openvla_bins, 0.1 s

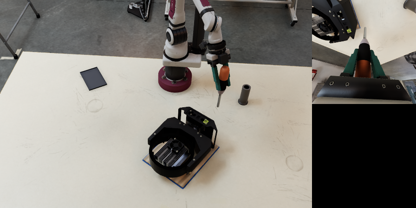R 260 -73 1388, 23 88 41, 87 -37 31, 35. Camera 1267, 0 -68 -73

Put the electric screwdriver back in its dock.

138 125 135 132 113 112 1
